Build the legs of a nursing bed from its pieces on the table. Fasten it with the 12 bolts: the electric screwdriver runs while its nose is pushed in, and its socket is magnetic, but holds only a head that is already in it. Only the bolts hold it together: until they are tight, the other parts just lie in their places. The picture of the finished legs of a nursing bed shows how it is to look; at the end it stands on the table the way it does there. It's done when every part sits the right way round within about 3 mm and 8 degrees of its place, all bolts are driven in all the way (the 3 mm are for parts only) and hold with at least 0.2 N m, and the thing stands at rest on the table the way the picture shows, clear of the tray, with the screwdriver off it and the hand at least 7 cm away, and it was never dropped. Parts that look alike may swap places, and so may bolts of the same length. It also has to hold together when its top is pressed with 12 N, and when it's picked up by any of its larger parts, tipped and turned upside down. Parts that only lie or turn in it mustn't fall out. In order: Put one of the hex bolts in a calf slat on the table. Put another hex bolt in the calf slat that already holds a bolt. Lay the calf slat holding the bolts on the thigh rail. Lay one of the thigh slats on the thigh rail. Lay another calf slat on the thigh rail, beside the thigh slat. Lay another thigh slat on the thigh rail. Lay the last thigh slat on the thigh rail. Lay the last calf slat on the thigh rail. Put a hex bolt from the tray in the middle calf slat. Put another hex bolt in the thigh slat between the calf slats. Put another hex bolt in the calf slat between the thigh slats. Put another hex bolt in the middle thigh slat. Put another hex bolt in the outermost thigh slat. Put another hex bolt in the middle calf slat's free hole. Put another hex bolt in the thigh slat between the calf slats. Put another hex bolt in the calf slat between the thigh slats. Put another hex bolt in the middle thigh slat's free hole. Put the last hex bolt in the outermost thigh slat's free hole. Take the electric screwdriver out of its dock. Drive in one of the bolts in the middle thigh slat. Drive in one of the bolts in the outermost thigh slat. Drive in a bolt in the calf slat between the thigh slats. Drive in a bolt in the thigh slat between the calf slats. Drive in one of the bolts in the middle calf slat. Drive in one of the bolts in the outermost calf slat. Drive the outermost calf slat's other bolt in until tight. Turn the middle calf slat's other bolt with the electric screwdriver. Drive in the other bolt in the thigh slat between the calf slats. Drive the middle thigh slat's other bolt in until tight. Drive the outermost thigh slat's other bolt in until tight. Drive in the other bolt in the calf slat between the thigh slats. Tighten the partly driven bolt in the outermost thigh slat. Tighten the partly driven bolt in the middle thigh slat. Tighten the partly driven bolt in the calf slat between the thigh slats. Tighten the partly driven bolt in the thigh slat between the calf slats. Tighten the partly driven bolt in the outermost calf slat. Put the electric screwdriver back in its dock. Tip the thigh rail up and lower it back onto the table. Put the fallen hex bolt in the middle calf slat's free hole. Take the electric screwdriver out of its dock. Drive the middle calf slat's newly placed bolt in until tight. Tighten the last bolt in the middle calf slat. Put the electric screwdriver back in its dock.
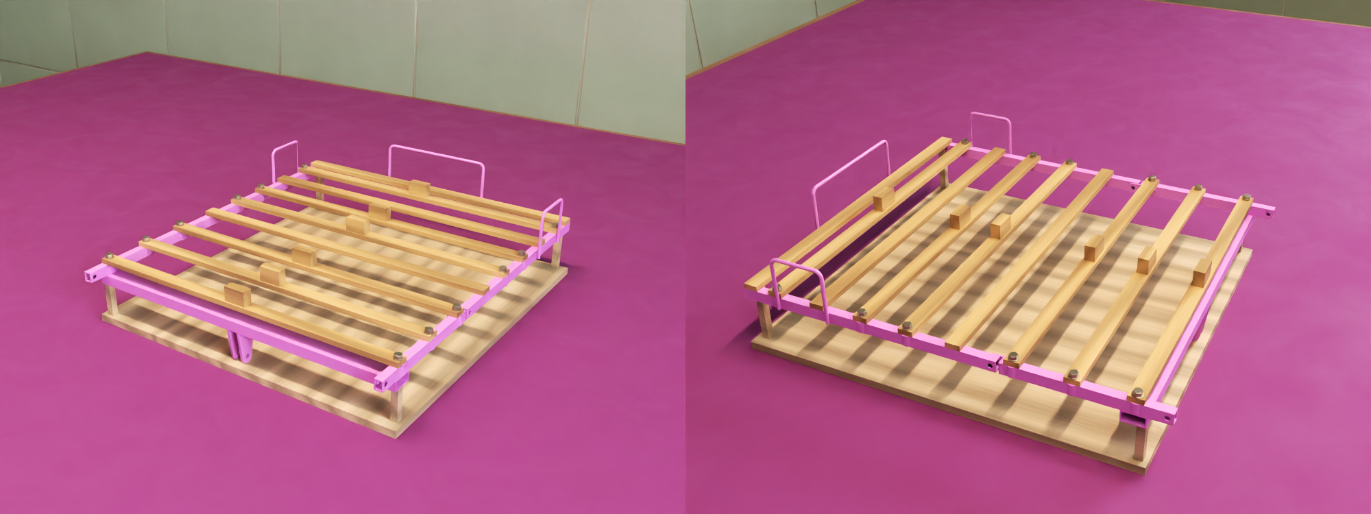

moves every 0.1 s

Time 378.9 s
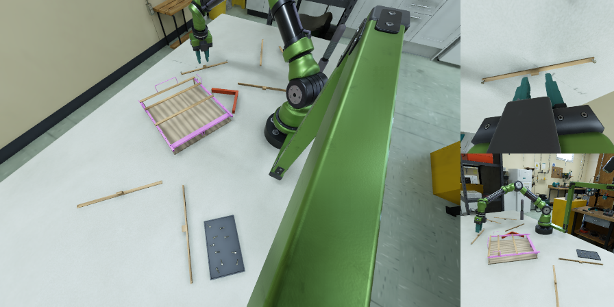C561 R465621456491598520408500460032e527532403

R504515504499497499500
R501510503
R500505501
hold
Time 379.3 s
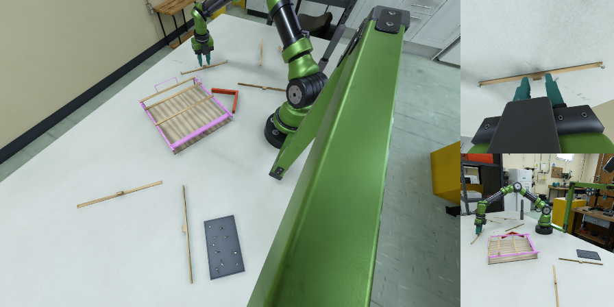C561 R465624457492598519409500459032e527534405

hold
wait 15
R500502500
R500504501
R500507502
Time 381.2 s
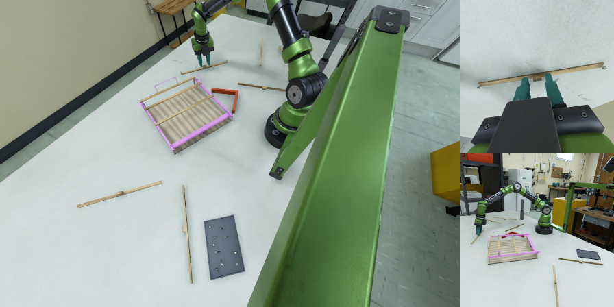C561 R465625457492598519409500459032e526535405

R499508502
R499509501
R499508501
R499505502
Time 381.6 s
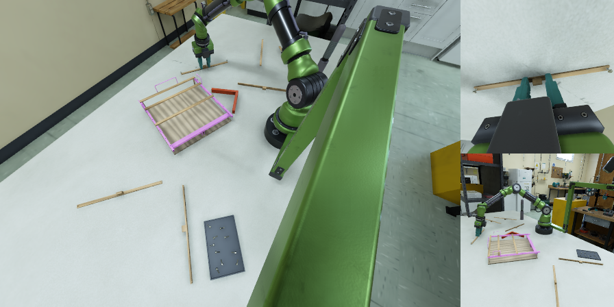C561 R465629458492598519409500459032e526537406

R499503501
hold
R500501500
R500500500500500500468
hold
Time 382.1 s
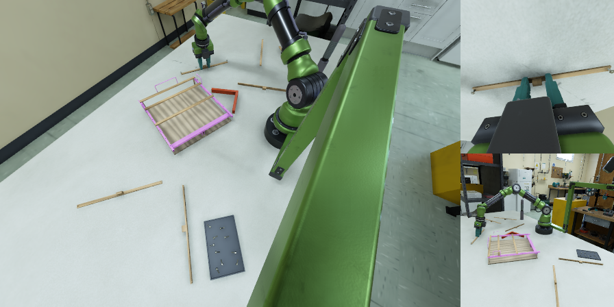C561 R465630458492598519409501459032e525537406

R500500500
hold
hold
hold
